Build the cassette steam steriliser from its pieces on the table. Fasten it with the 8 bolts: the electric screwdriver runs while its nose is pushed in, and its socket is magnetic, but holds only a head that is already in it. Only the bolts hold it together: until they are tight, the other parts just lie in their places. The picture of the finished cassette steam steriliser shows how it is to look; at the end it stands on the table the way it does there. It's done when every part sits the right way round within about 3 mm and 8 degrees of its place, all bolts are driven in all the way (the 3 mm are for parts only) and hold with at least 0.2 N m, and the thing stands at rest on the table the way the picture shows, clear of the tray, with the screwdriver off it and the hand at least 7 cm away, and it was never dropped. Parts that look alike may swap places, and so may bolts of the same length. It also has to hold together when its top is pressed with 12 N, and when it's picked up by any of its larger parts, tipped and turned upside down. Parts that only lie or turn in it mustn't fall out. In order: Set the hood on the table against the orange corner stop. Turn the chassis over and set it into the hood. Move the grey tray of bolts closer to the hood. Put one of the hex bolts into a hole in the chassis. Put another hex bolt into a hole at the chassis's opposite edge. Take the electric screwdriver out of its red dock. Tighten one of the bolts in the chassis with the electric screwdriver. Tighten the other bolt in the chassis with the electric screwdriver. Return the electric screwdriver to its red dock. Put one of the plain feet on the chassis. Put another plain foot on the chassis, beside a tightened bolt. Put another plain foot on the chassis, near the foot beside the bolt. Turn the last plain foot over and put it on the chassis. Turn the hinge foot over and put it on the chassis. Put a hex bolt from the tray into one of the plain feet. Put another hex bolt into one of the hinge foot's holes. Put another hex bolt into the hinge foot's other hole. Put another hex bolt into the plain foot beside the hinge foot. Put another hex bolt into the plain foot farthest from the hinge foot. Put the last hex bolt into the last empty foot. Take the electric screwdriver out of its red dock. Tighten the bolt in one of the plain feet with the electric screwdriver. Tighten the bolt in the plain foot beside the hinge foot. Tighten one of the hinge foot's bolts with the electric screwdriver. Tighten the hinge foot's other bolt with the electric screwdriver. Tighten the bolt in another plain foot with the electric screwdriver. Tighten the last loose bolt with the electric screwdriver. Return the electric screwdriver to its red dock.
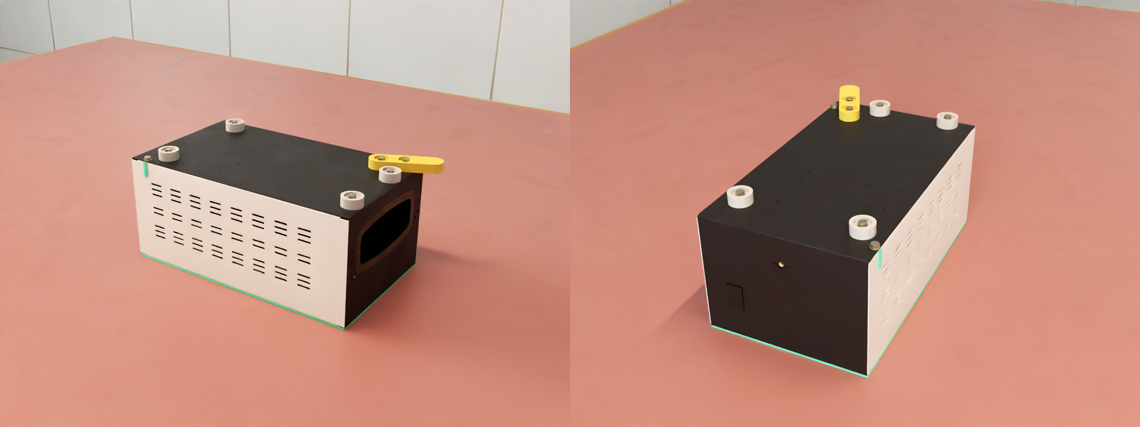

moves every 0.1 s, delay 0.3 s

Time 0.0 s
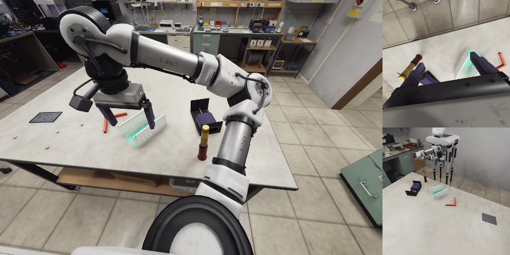C547 R455573314500600500400500510110e537551322 E506548

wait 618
R500497500
R500491500e500491500
R500484500e500483500
R500478500e500477500
R500474500e500473500
R500470500e500469500
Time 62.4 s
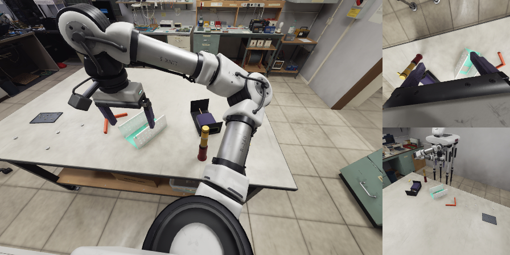C547 R455573314500600500400500510110e537551322 E506548

R500468500e500467501
R500467500e501466502
R500469500e501467503
R500473500e501470505
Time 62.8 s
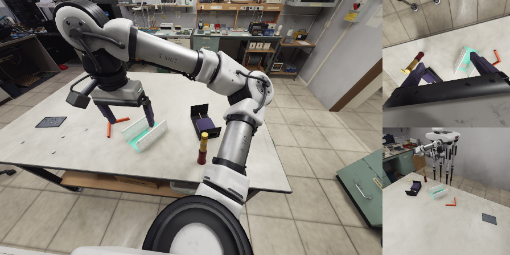C547 R455570314500600500400500510110e537548321 E506548

R500478500e501475506
R500484500e502481506
R501492500e502488506
hold
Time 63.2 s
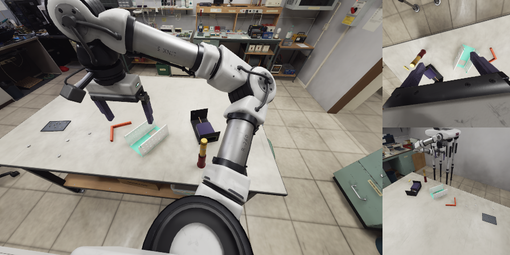C547 R455568314500600500400500510110e537546320 E506548

R500500500
hold
hold
hold
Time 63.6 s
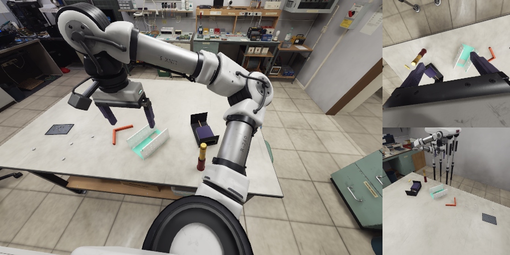C547 R455572314500600500400500510110e538550321 E506548

hold
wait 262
E509501
E532503
E564505
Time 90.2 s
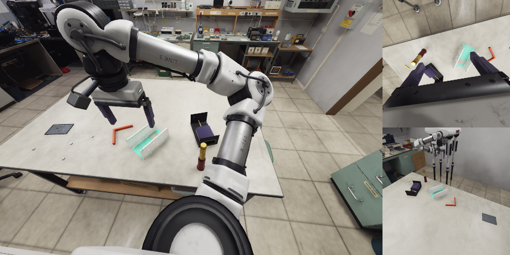C547 R455572314500600500400500510110e537549321 E506548

E590507
E598508
E584507
E553504
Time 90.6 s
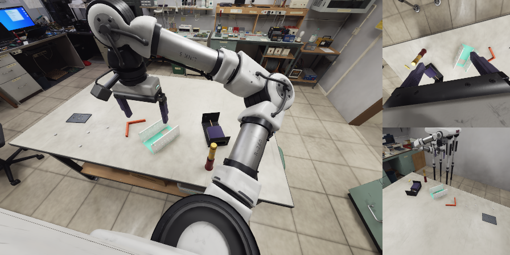C548 R474571322500600500405500530110e557549311 E518549

hold
hold
hold
hold
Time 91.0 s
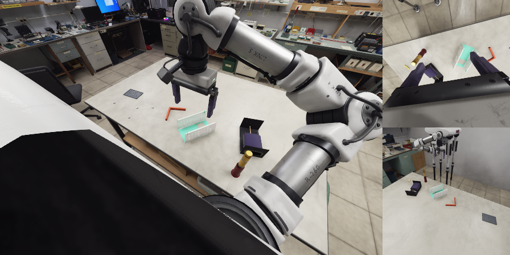C550 R503571325500600500418500557110e579548291 E535550

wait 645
R500502505500501500500e500495497
R500505511500502500460e499488493
R501509523500503500460
R502512536500505500460e493498509
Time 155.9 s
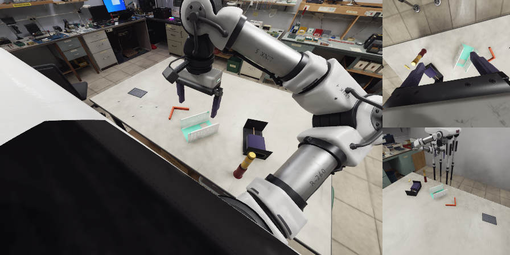C550 R503571325500600500418500557110e579547291 E535550

R502516548500507500500
R502519555501509500500
R502523557501509500460
R503525557501509500460
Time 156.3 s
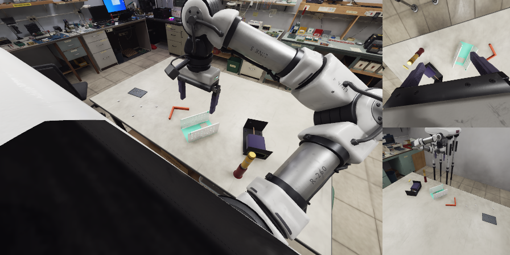C550 R504575337500600500422500562106e576546294 E535550

R503529555501509500464
R503533552501509500500
R502538549501509500500
R501541546501509500500
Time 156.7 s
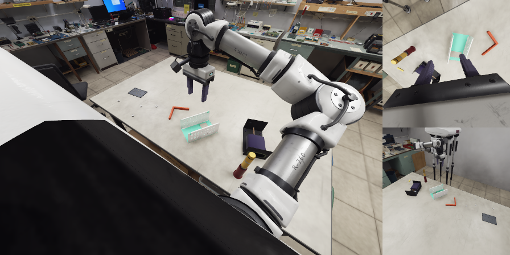C550 R505585361500600499431500572048e568550304 E535550

R500545541501509500500
R500549537501509500500
R500553532501509499500
R500555527501509499500
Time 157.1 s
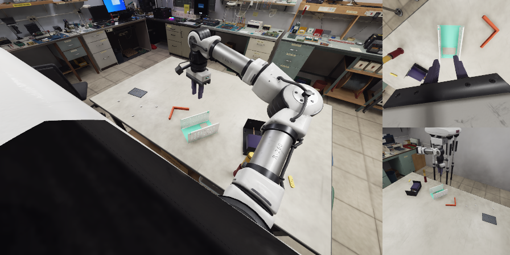C550 R506601382500600499441501581034e560559313 E535550

R500553521501508500500
R500549516501507500500
R500538511501506500500
R499525507501504500500
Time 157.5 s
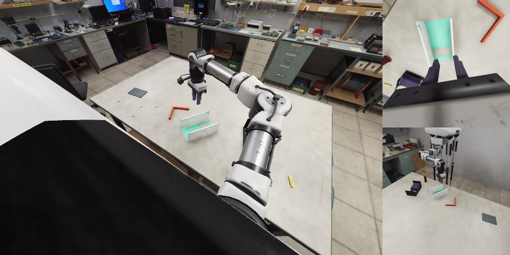C550 R506624395501600499452501588034e554570319 E535550

R500513503
hold
hold
hold
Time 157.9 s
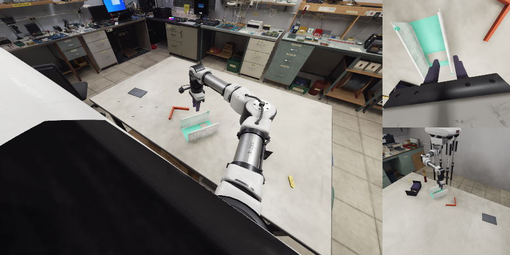C550 R506638399500600500459500591034e551576321 E535550

hold
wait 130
R500503500
R500506500
R500511501
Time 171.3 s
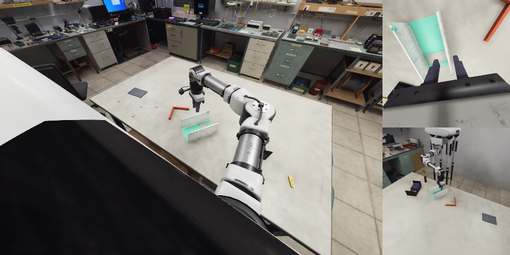C550 R506638399500600500459500591034e552576321 E535550

R500516501500501501500
R500521500
R500524500
R499524501
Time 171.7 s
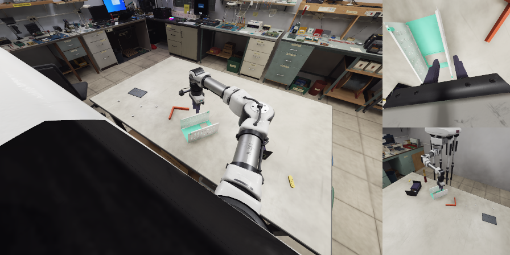C550 R506643399500600500459500591034e551578321 E535550

R499524500
R500522500
R500518500
R500513500
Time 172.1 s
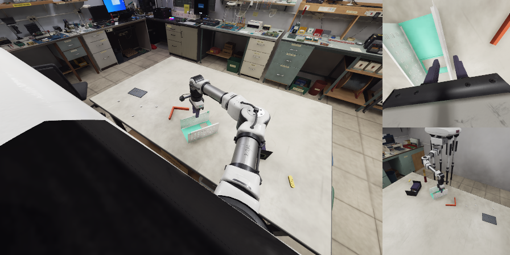C550 R506653399499600500459500591034e550583321 E535550

R500508500
R500504500
hold
hold
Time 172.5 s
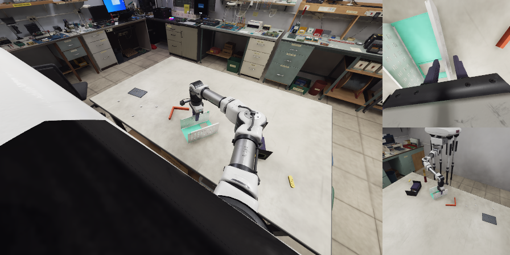C550 R506659399500600500459500591034e550586321 E535550

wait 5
R500500500500500500494
hold
hold
hold
R500500500500500500504
R500500500500500500504
R500500500500500500504
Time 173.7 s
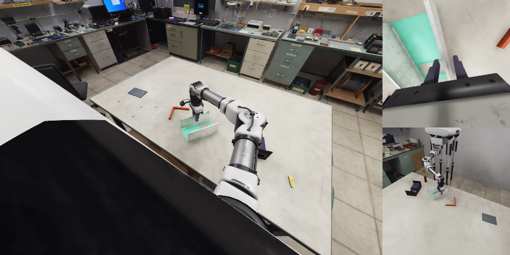C550 R506660399500600500459500591028e550587321 E535550

R500500500500500500504
R500500500500500500504
R500500500500500500504
R500500500500500500504
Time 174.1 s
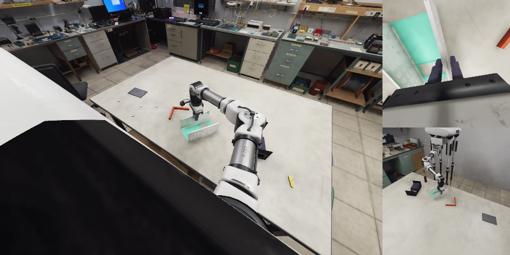C550 R506660399500600500459500591016e550587321 E535550

R500500500500500500504
R500500500500500500504
R501500500500500500504
hold
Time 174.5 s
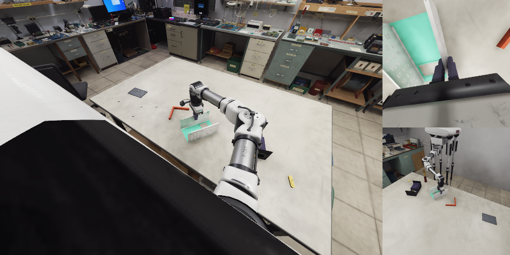C550 R506660399499600500459499591006e550587321 E535550

hold
hold
hold
hold
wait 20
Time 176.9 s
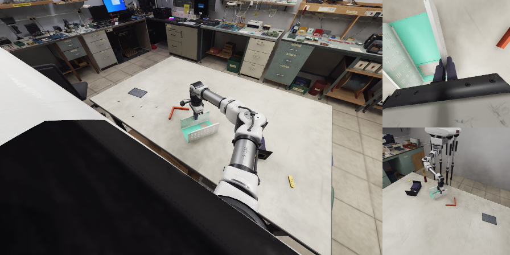C550 R506660399499600501459499591006e550587321 E535550

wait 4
R500499500
R500497500
R500493500
R499489500
R500486500
R500486500
R500488500499500499500
R500492500
